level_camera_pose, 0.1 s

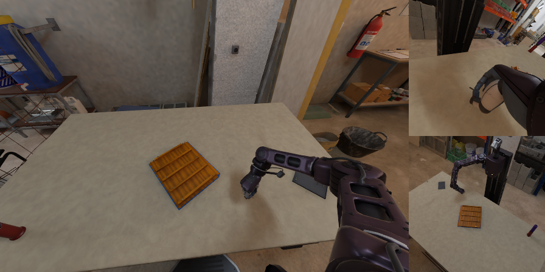R 207 633 244, 16 96 -21, -82 2 -56, 0, tips 15 34 90, 16 45 91, 5 37 56, -8 35 49, -18 34 45. Base. Head -5 45. Camera 683, 0 71 70, 100 0 0
R552658311516596479418502444000t500500500i500500500m500500500r500500500l500500500 B500500500 E500500

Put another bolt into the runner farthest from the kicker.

R548652315513598487415504448000t500502499i500499499
